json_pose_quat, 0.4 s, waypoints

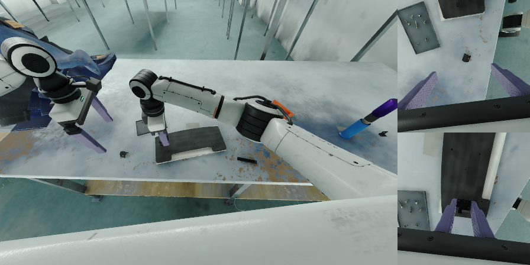R 462 99 65, -1 0 -100, -99 -11 1, 32. L 453 298 146, 0 0 -100, -99 -11 0, 128. Base. Head -6 54. Camera 143 -8 532, 59 -6 -81, -10 -99 0
{"right": {"position": [0.462, 0.099, 0.065], "rotation": [0.003, 0.746, -0.666, -0.002], "gripper": 0.032}, "left": {"position": [0.453, 0.298, 0.146], "rotation": [0.000, 0.746, -0.666, 0.000], "gripper": 0.128}, "base": [0.000, 0.000, 0.000], "head": [-0.105, 0.942]}

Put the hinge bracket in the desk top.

{"right": {"position": [0.462, 0.103, 0.041], "rotation": [-0.003, 0.750, -0.662, -0.002], "gripper": 0.023}}
